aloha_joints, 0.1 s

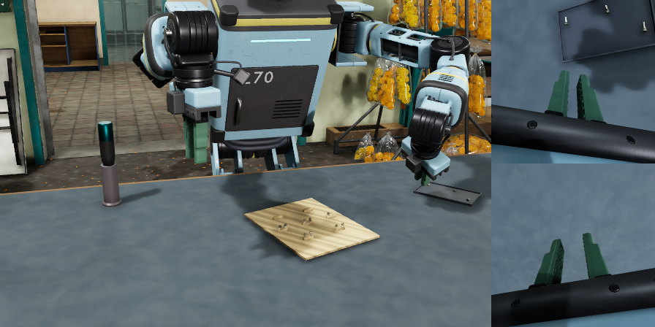R joints 109 21 -47 40 53 -108 -96, 680 -321 237, 1 0 -100, 96 27 1, 26. L joints 110 30 -108 76 98 -104 -31, 477 278 63, -49 34 -80, 86 30 -40, 12. Torso joints 411. Base. Camera 1534 -445 513, -92 23 -32, 24 97 0
[1.928, 0.526, -1.888, 1.325, 1.703, -1.822, -0.538, 0.11, 1.907, 0.359, -0.826, 0.690, 0.926, -1.883, -1.668, 0.24, 0.411, 0.000, 0.000, 0.000]

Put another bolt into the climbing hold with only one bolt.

[1.948, 0.573, -1.984, 1.342, 1.668, -1.839, -0.353, 0.11, 1.904, 0.358, -0.827, 0.687, 0.925, -1.880, -1.669, 0.24, 0.412, 0.000, 0.000, 0.000]
